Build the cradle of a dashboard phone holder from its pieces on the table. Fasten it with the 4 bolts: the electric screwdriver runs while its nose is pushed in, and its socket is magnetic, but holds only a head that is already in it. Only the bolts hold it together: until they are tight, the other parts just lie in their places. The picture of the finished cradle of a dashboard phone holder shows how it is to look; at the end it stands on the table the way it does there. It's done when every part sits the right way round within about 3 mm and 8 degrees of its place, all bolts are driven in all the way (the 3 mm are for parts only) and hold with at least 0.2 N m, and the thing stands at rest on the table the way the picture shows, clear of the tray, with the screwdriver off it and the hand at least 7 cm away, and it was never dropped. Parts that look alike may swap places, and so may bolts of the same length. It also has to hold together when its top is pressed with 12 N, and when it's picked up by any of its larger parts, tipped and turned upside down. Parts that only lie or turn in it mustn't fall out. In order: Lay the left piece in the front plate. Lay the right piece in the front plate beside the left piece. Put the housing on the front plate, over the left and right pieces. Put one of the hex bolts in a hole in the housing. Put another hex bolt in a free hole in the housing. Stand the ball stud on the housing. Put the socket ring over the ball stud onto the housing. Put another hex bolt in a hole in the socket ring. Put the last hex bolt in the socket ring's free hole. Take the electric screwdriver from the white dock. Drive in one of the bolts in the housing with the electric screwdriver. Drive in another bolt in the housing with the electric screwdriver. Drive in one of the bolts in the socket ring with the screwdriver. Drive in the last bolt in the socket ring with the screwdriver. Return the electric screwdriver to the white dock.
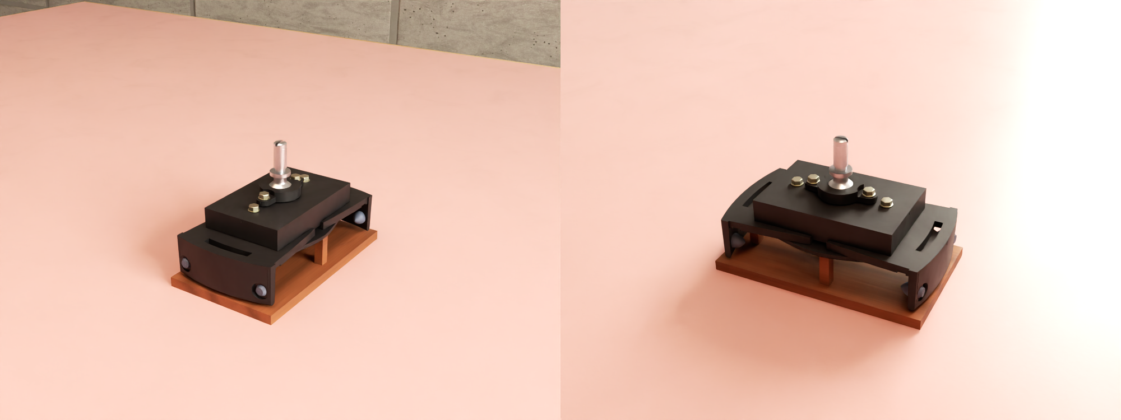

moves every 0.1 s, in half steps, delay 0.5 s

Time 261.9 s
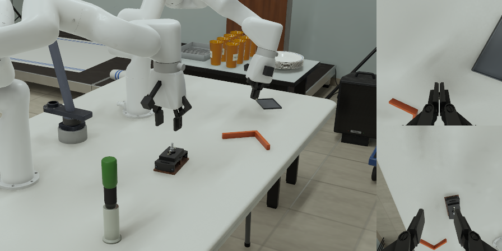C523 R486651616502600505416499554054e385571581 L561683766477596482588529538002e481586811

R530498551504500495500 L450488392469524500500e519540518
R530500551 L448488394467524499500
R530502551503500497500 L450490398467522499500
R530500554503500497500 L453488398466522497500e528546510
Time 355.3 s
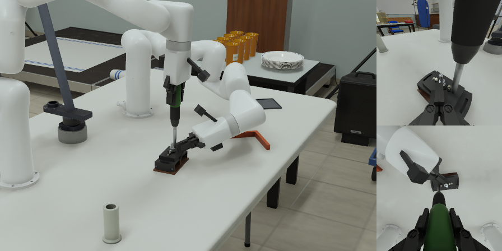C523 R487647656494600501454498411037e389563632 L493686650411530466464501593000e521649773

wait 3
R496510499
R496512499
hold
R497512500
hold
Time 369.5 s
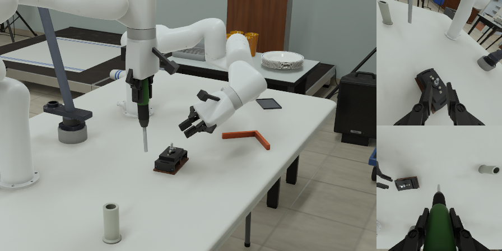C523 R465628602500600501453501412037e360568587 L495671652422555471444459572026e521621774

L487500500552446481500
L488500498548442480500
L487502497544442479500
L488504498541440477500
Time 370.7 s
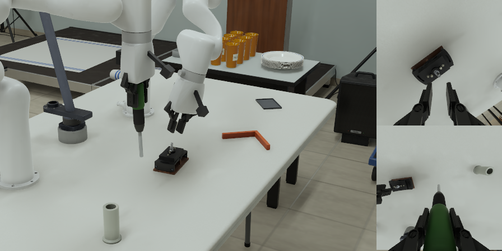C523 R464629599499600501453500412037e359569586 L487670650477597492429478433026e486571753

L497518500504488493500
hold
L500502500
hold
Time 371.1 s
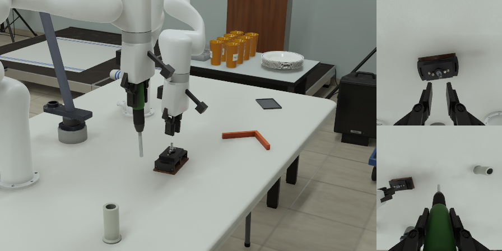C523 R464629599499600501453500412037e359569586 L486671650497600500459498409026e477568747

hold
hold
hold
hold
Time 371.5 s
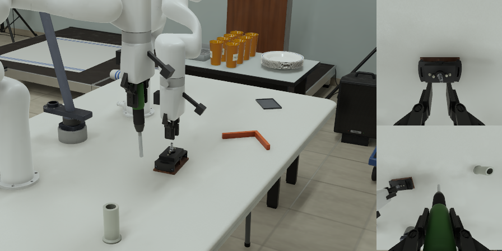C523 R464629599499600501453500412037e358569586 L485674650500600501464501407026e477568746

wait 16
L500504497504500501500e522512495
L501512493512498505494
L502522491518498507500e561544468
L502528491518500507500e561550462
R501498498 L501532496515500504500e549546470
L498530499
L499522502e518518491
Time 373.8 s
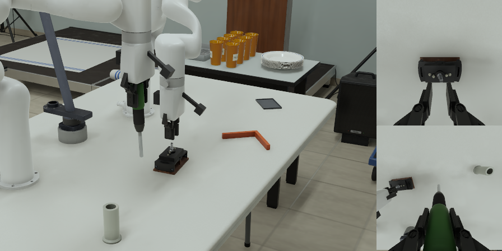C523 R464629599499600501453500412037e358569586 L485674649499600503464503407026e481571744

L499510502500500500500
hold
hold
L500500500500500500480
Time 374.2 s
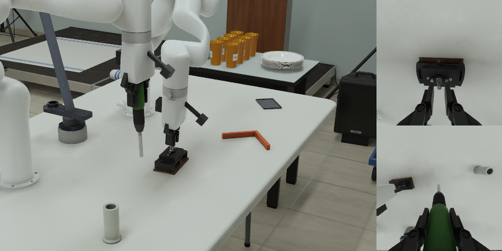C523 R464629599499600501453500412037e359569586 L485680648495599514465511407020e491579738

hold
hold
hold
hold
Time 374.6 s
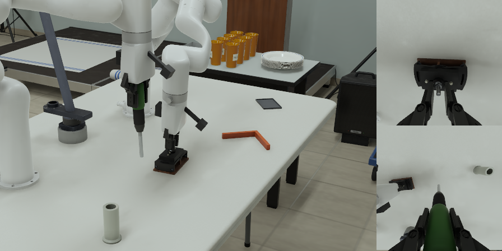C523 R464629599499600501453500412037e359569586 L485682648495599514465512407020e492580738

hold
hold
hold
hold
hold
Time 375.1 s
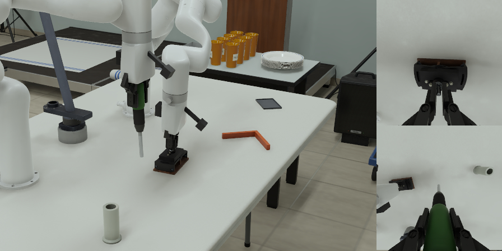C523 R464629599499600501453500412037e359569586 L485682648495599514465512407007e492580738

hold
hold
hold
hold
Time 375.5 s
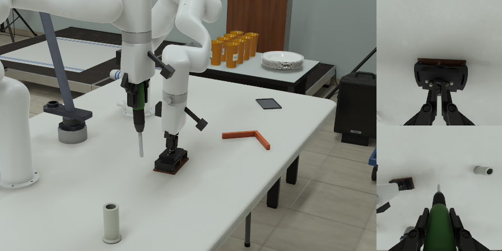C523 R464629599499600501453500412037e359569586 L485682648495599515465512407006e492580738

L500500500498500499500
L499500502494500498500
L500500503488500495500
L499500504485500496500
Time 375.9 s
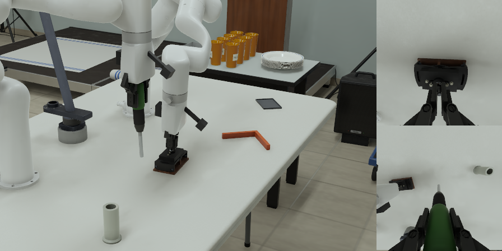C523 R464629599499600501453500412037e359569586 L485682648495599515465512407006e492580738

L499500504485502496500
L499500504487500497500
L500500503490500497500
hold
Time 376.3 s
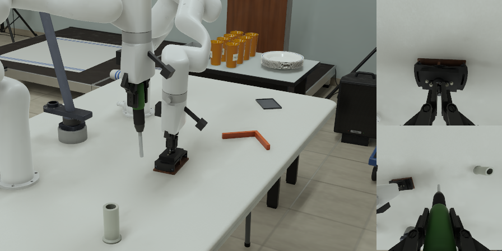C523 R464629599499600501453500412037e359569586 L485682648496599513465511407006e492579739

L502500501498500499517
hold
hold
hold
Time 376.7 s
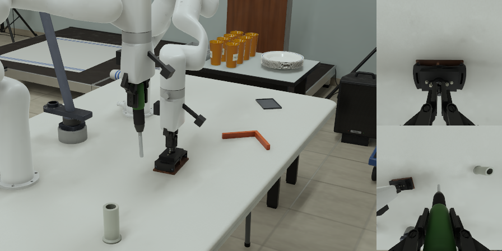C523 R464629599499600501453500412037e359569586 L485682649499600502465501406006e489575745

hold
hold
L500496500
L500488500
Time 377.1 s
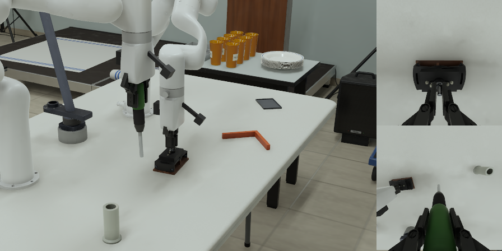C523 R464629599499600501453500412037e359569586 L485682649500600500465500406019e489575745

L500478500
L500468500
L498466499
L500470500
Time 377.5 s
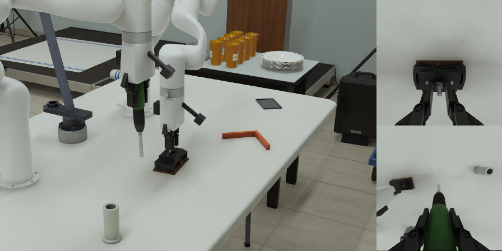C523 R464629599499600501453500412037e359569586 L485682649500600500465500406024e489575745

L500482503
L500490500
hold
L500500500
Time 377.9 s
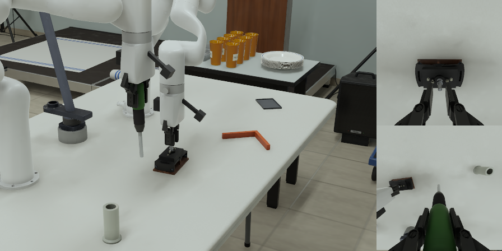C523 R464629599499600501453500412037e359569586 L485678650500600500465500406024e488573747

hold
hold
hold
hold
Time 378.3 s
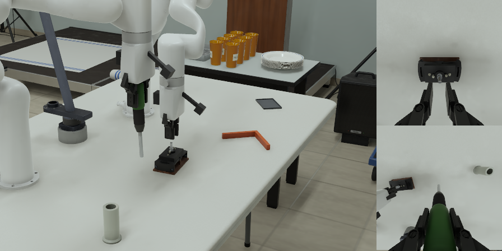C523 R464629599499600501453500412037e359569586 L485674650500600500465500406024e486572748

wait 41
L500498500500500500476
R500498503 L500490500500502500500
R502498507 L500476500499506502500
R502500510 L503470500496516507500
R504500511 L506474500494526513500
R504500508 L509488502493532518500
R505498510 L504494501491534516500
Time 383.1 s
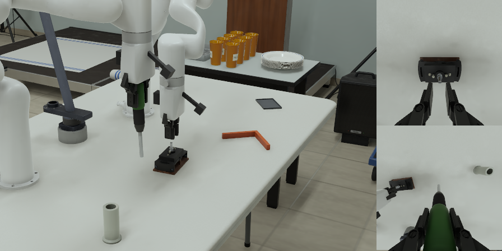C523 R464629599499600501453500412037e359569586 L485674650500600500465500406024e486572748

R507498511 L504500501491536516500
R506498515 L504500498489536517500
R507500516 L507500501487534515500
R507500519 L507498501486534514500
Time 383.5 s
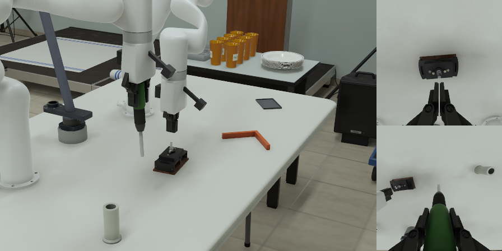C523 R464629601499600501453500412037e359568586 L486668650494600497453495412000e490573753

R509502521 L504500501486534514500
R512500520 L509502502486532514500
R512500523502498501500 L507500501483534514500
R510498522e516496506 L504500501481534513500
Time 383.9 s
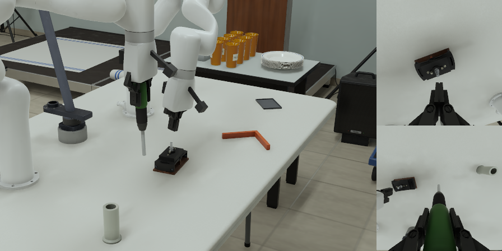C523 R465629603499600501453500412037e361568588 L487668650481598493433482428000e498579757

R511500525 L504502501481534513500
R512498526 L507500501481532513500
R512500529 L507498501480532512500
R512500529499500502500 L506498500477532512500
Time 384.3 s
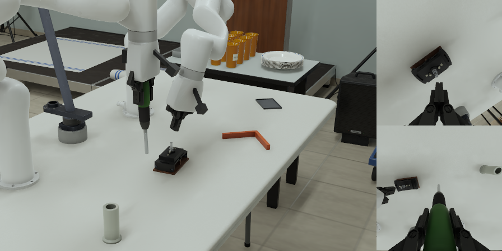C523 R467630607499600501453500412037e363567589 L488668650471595489422470445000e504585761

R512500529 L507500501477530512500
R514500527 L509502502477530512500
R514500527 L506500502475530511500
R514500527502500501500e520496514 L506500502474528509500
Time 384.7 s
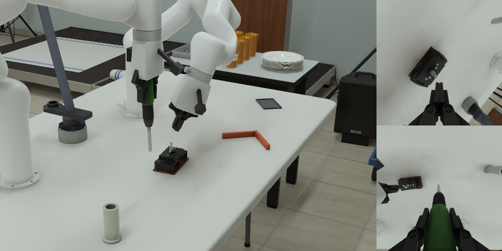C523 R469630612498600501454500411037e366566591 L489668650460590485415457470000e511593765

R514500527 L506500502474526509500
R512500526 L506502502474528509500
R514498530 L506502502471528510500
R514498530500500500500 L507502501471526510500
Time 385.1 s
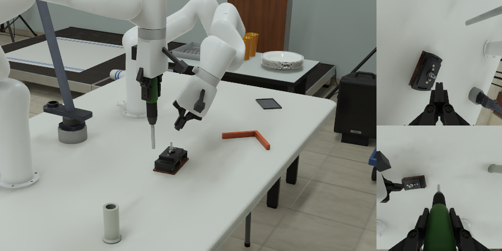C523 R472630618498600501454500411037e370564596 L491668651448583480415447501000e517605769

R512500529502500501500 L507504501471524510500
R512502526 L507504501469524508500
R515500526 L509506502468524507500
R514500527 L507506501468524507500
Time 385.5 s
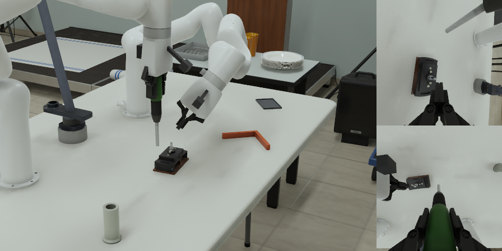C523 R475631624497600501454500411037e374562600 L492668651438575476422444527000e520615772

R514500527499500502500 L504506501467522509500
R515500526 L507508501467520509500
R512502526 L507510501465520507500
R510502522502500501500 L504510501466520506500
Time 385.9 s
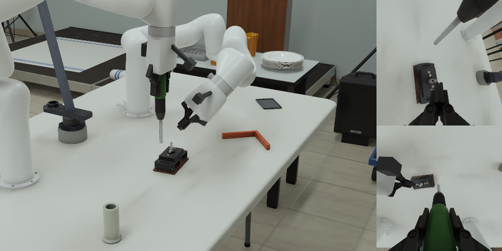C523 R478631630496600502454500411037e377561605 L494669652430565472432449552000e522626774

R509502521502500501500 L506514502466518506500e496558502
R508502522 L509514502465516507500e494550500
R509500521 L507518501464516506500e496534502
R509504521 L503518500464514506500e497520500
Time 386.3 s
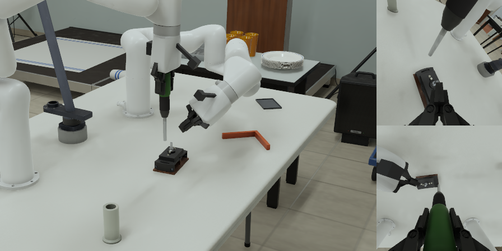C523 R480632635495600501454499411037e379561610 L495670652423556469442459570000e522634775

R509504518 L494528498466512506500e497518497
R507504514 L487536494469510505500e497518495
R505504510 L481534492479506503500e501506493
R503504505 L478532492490502502500
